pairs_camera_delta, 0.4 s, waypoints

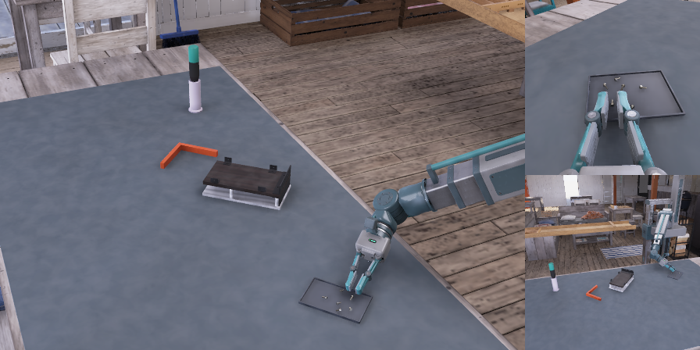R 215 255 1597, -45 77 -46, -88 -28 40, 12. Base. Camera 1097, 2 -84 -54

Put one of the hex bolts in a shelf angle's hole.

position x=-4 y=+13 z=+2 rotation rx=+0.0 ry=+1.1 rz=+0.8 | base forward=+0 left=+0 turn_left=+0.0
